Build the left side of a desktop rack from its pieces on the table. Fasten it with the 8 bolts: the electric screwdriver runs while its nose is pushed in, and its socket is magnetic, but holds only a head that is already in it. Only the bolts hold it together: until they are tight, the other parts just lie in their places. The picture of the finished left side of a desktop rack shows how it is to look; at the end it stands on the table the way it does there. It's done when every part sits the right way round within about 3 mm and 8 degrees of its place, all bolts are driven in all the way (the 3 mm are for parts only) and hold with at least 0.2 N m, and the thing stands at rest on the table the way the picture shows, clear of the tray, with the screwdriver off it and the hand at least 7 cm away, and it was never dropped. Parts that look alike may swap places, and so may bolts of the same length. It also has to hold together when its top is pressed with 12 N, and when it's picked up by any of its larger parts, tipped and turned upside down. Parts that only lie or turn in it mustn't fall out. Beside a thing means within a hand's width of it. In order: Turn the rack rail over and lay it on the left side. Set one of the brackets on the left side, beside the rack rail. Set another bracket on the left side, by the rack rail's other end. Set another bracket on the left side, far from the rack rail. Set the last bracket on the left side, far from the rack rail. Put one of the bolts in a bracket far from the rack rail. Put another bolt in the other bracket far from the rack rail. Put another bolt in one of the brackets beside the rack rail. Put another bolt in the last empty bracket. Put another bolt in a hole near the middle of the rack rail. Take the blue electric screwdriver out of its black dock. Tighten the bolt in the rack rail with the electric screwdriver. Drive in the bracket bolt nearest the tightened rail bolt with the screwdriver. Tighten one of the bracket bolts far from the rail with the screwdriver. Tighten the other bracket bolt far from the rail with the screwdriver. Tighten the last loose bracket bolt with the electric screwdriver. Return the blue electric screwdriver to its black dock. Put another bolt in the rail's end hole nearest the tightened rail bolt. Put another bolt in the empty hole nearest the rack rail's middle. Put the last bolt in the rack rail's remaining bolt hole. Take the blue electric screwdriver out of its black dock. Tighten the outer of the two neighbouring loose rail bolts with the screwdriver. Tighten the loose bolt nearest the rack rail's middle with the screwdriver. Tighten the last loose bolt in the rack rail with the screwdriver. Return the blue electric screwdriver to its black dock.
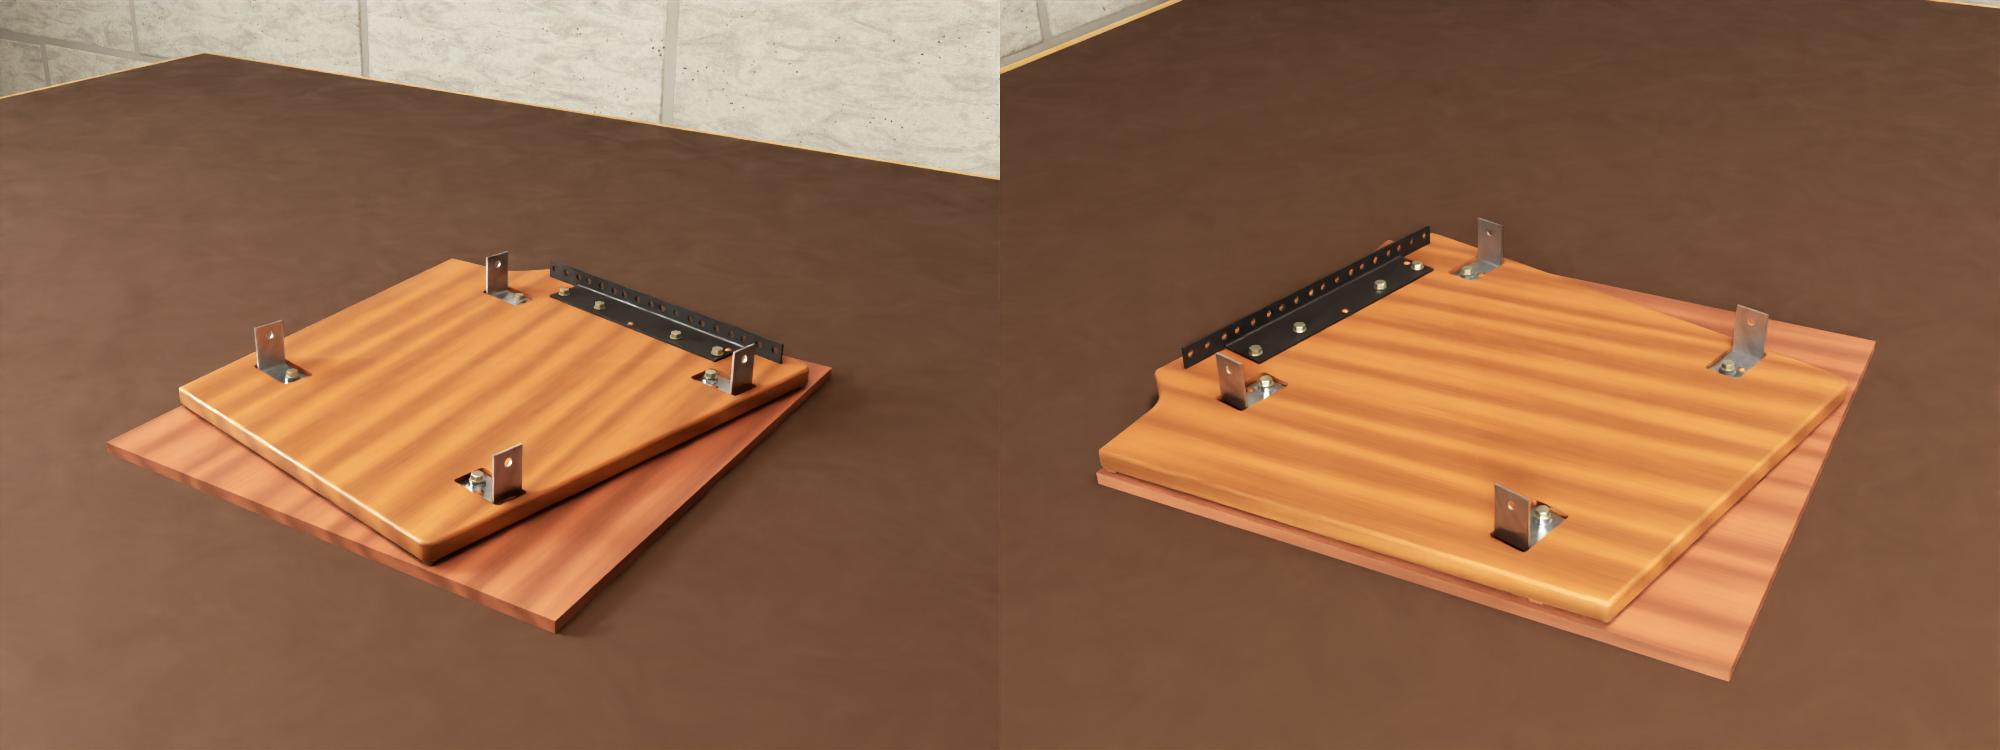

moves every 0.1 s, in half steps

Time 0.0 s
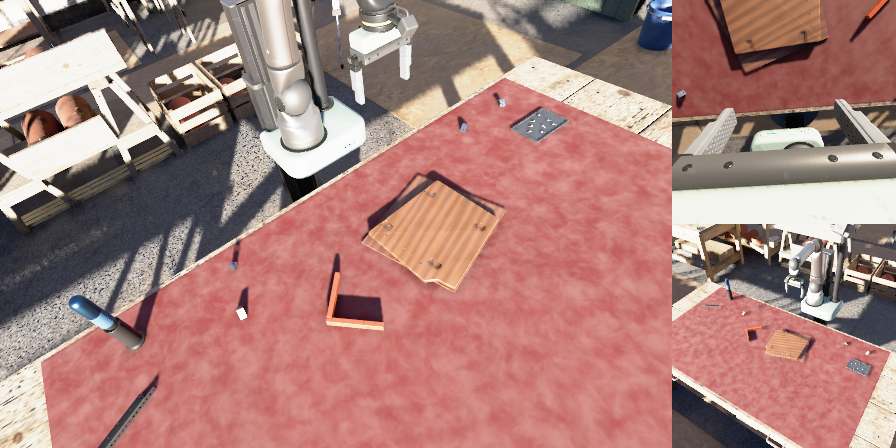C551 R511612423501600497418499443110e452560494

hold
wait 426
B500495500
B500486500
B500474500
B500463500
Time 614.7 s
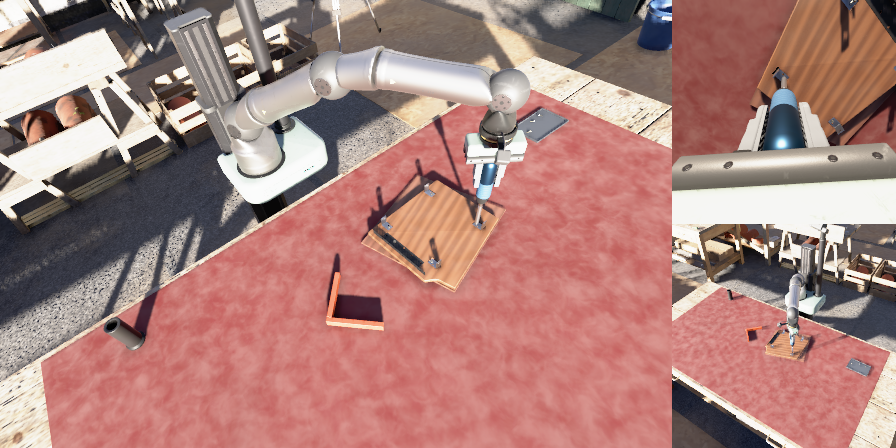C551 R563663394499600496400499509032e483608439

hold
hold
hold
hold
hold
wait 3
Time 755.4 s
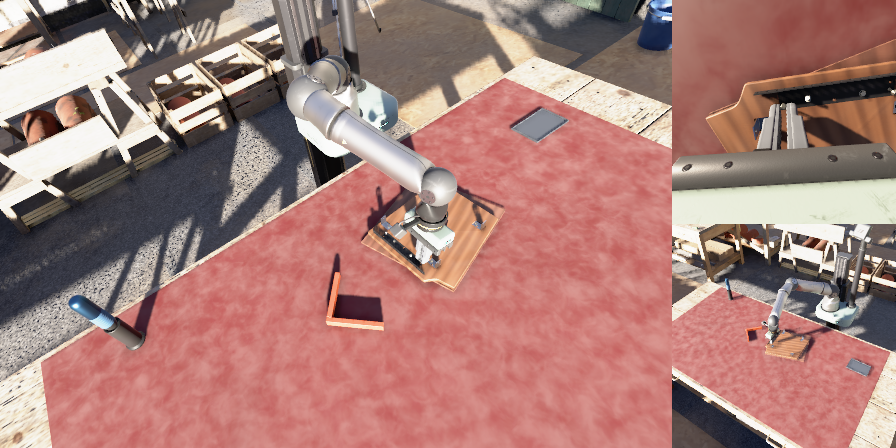C551 R523696370487599493443499582006e467618437

R498504498
R500504498
hold
R500502500
hold
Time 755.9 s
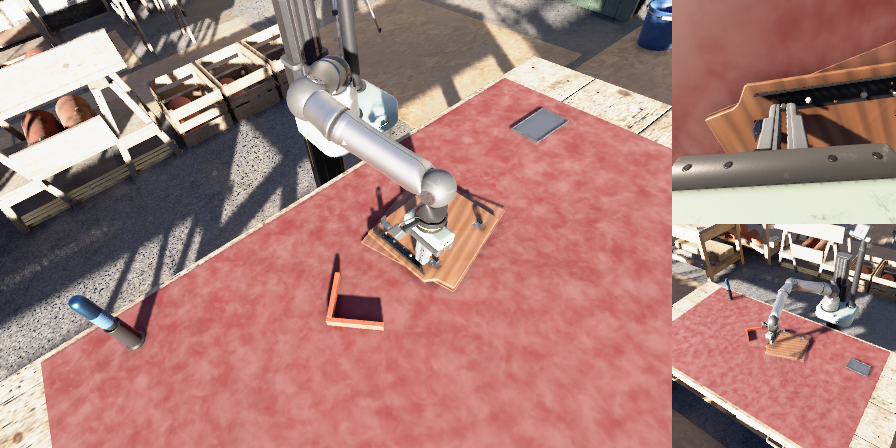C551 R523697369487599493443499582006e467618437

R498502500
hold
R500502502
R502504502
hold
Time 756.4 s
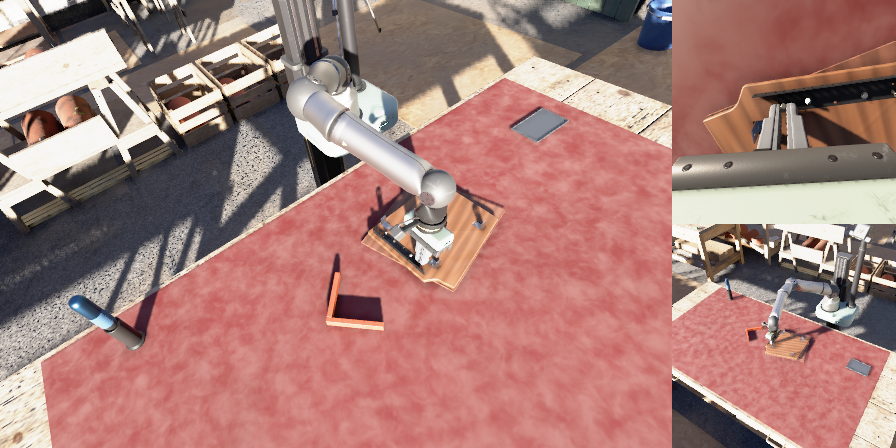C551 R523698370487599493443499582006e467618437

R502502500
hold
hold
hold
hold
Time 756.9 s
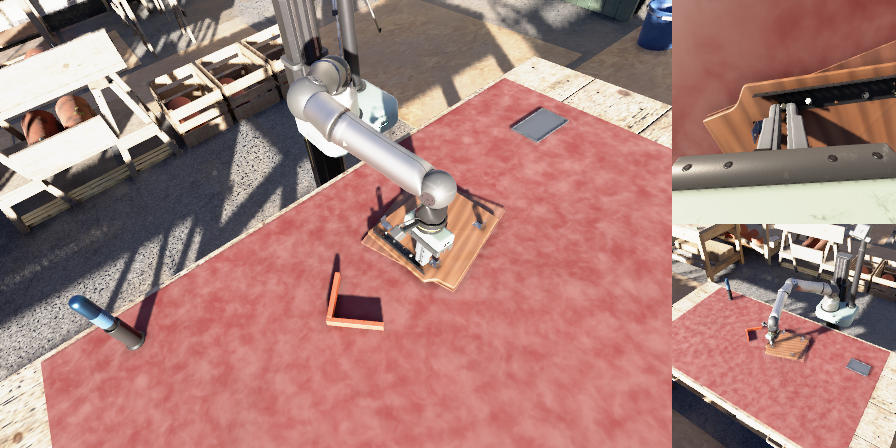C551 R523698370487599493443499582006e467619437

hold
hold
hold
hold
hold
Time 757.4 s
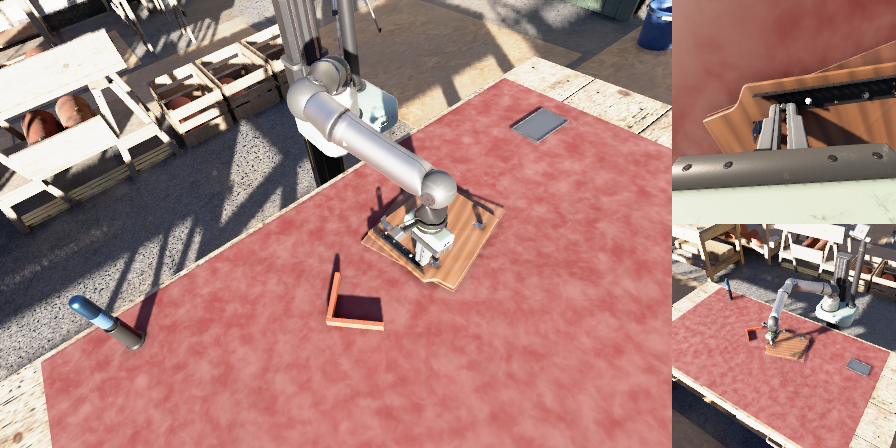C551 R523698370487599493443499582006e467619437

hold
hold
hold
hold
hold
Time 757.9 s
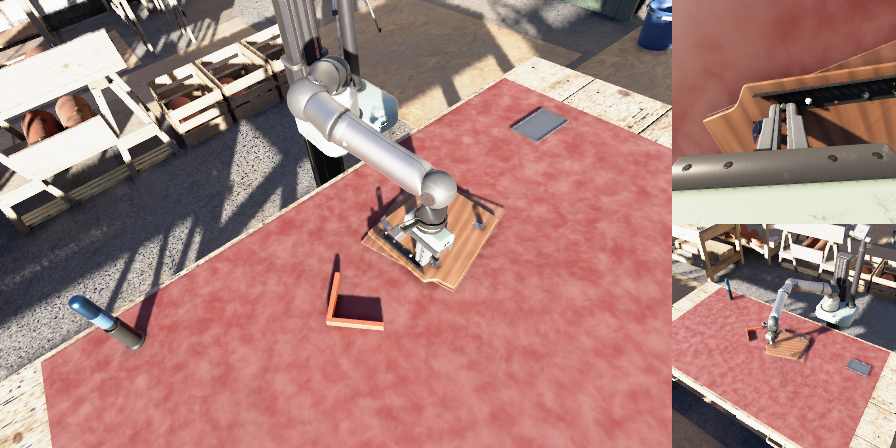C551 R523698370487599493443499582006e467619437

hold
hold
hold
hold
hold
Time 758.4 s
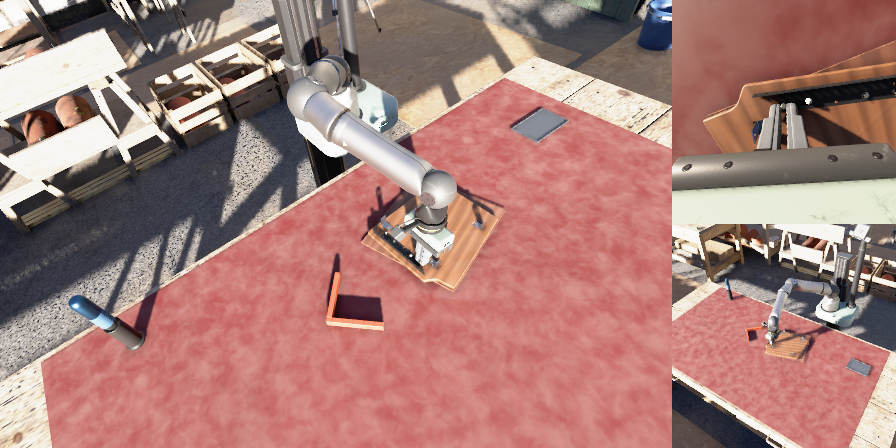C551 R523698370487599493443499582006e467619437

hold
hold
hold
R500500502500500500504
hold
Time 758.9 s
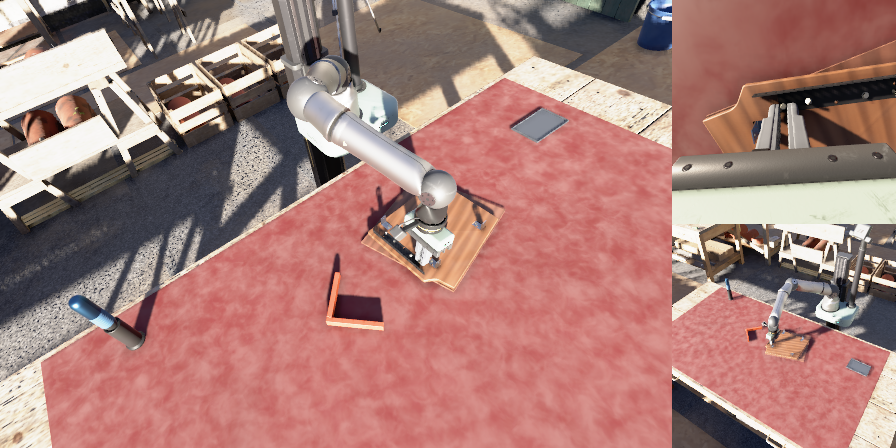C551 R523698370487599493443499582010e467618437

hold
hold
hold
hold
hold
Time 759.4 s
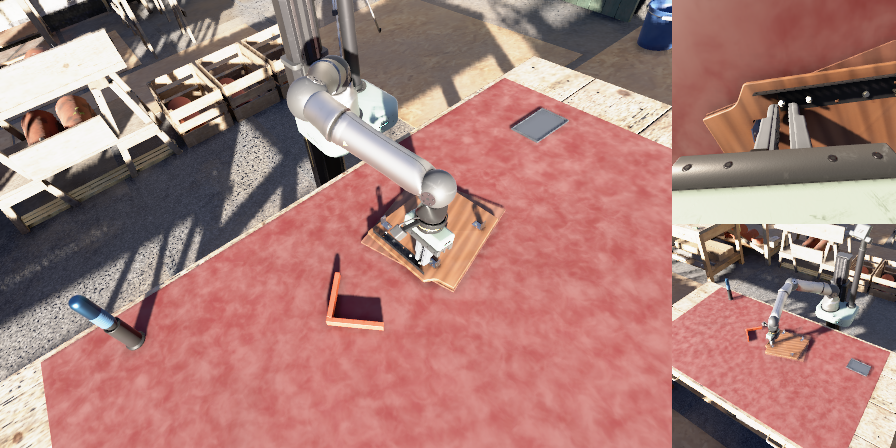C551 R523698370487599493443499582010e467618437

hold
hold
hold
hold
hold
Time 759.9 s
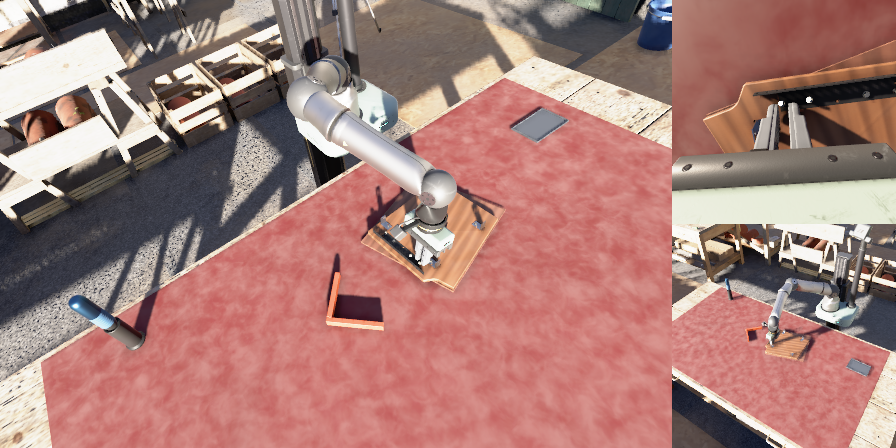C551 R523698370487599493443499582010e467618437

hold
hold
hold
hold
hold
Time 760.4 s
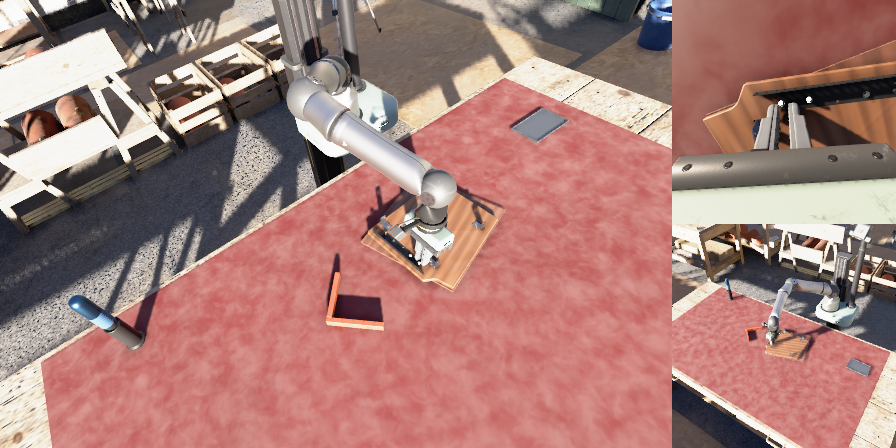C551 R523698370487599493443499582010e467618437

hold
hold
hold
hold
hold
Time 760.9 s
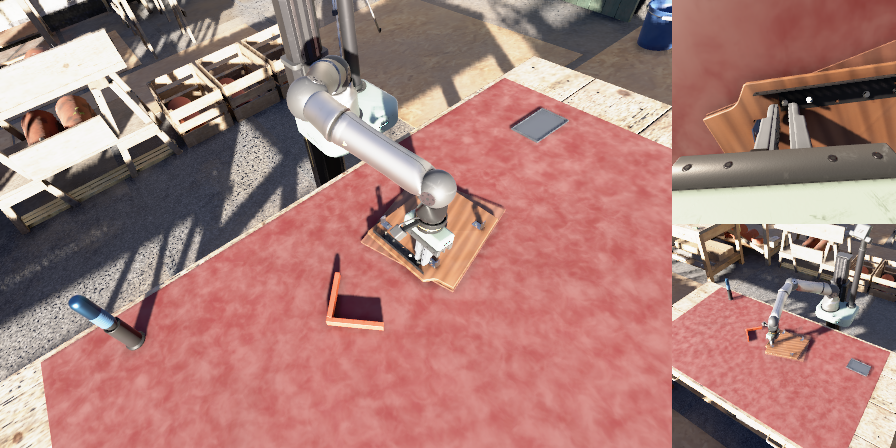C551 R523698370487599493443499582010e467618437

hold
hold
hold
hold
hold
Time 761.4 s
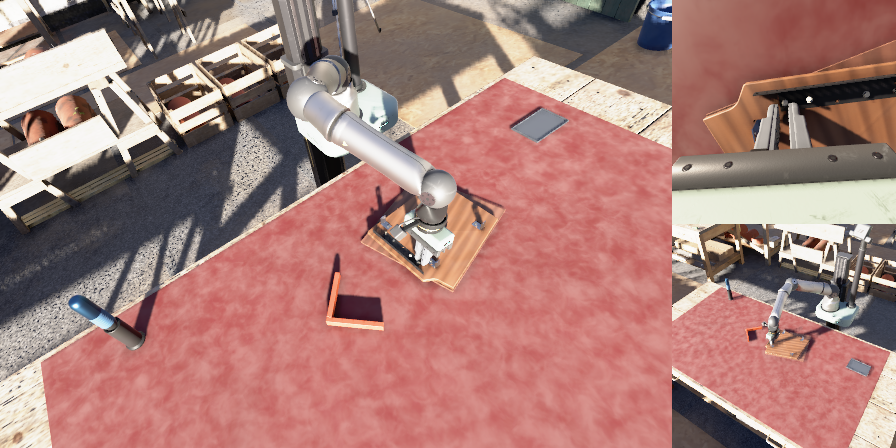C551 R523698370487599493443499582010e467618437

hold
hold
hold
hold
hold
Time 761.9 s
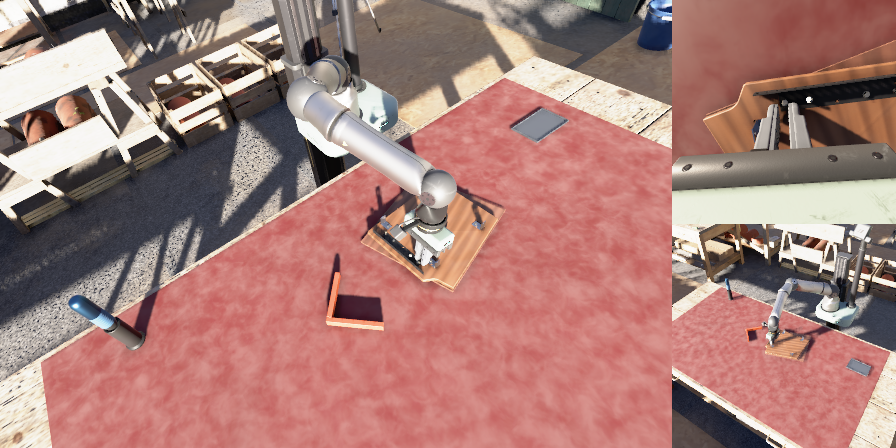C551 R523698370487599493443499582010e467618437

hold
hold
hold
hold
hold
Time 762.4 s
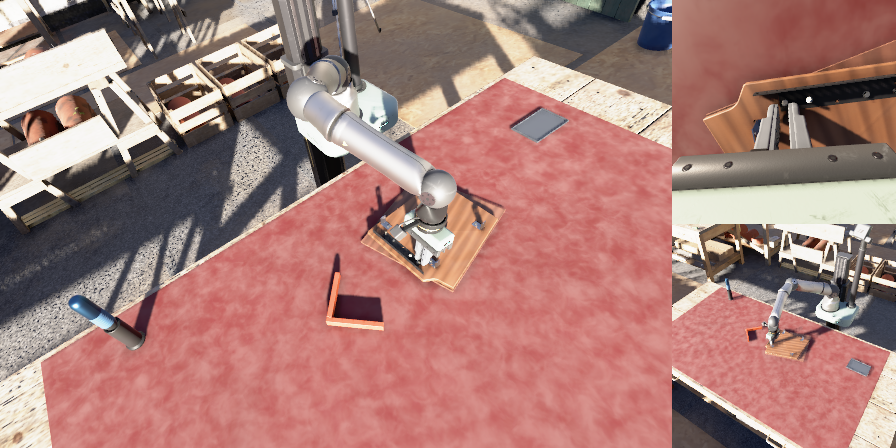C551 R523698370487599493443499582010e467618437

hold
hold
hold
hold
hold
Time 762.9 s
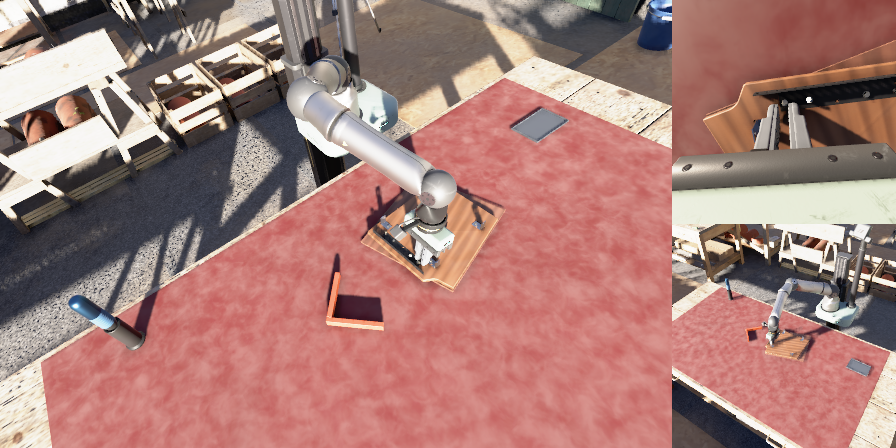C551 R523698370487599493443499582010e467618437

hold
hold
hold
hold
hold
